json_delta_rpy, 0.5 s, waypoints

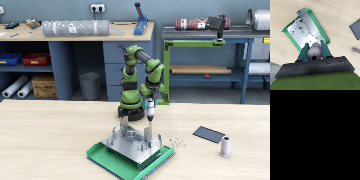R 399 147 285, -28 -16 -95, -51 86 1, 38. Camera 1553 246 907, -90 -13 -42, -12 99 -4

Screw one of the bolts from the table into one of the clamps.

{"arm": {"position": {"x": 36.1, "y": -31.9, "z": -20.0}, "rotation": {"roll": 0.1, "pitch": -0.1, "yaw": 14.7}, "grip": 0.30}}
